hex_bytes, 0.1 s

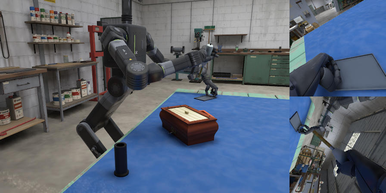R 388 78 1206, 95 10 28, -24 -29 93, 0, tips 18 67 115, 21 78 126, 4 42 122, -12 59 120, -28 65 109. L 495 404 1599, -17 97 -20, -81 -2 59, 0, tips 18 -41 105, 19 -54 106, 6 -45 63, -10 -43 56, -22 -42 51. Base. Camera 401, 0 24 97, 100 1 0

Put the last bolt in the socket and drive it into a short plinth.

800800800800800800FFF800800800800800800800800800800800800800800800800800800800800800FF580B7F17ED8008167F4800800800800800800800800800800800800
